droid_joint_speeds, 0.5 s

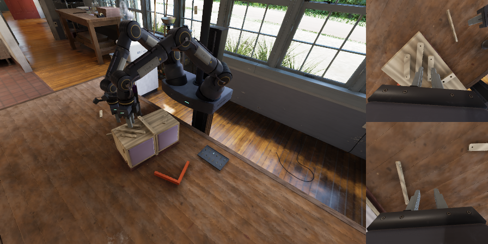R joints -10 57 -17 83 -9 41 32, 547 -192 57, 0 0 -100, -42 -91 0, 36. L joints -36 63 -39 60 16 69 -47, 596 47 193, 0 -1 -100, -82 -57 0, 20. Torso joints 535. Base. Camera 900 605 725, -59 -47 -65, -65 76 5

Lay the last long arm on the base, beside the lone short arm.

[0.00, 0.00, 0.00, 0.00, 0.00, 0.00, 0.00, 0.68, -0.04, -0.01, -0.02, 0.08, 0.02, -0.04, 0.11, 0.81, 0.000, 0.000, 0.000, 0.000]
